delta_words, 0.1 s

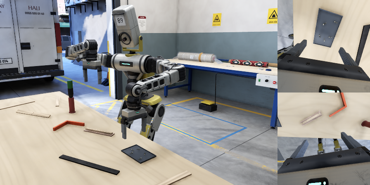R -275 261 1344, -1 100 -1, -80 0 61, 110. L -24 448 1016, 0 100 0, -76 0 -65, 108. Base. Camera 1306, 0 24 97, 100 1 0

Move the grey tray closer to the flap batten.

R down 2 tipaway 0 L right 11 near 12 cw 2 B500500500
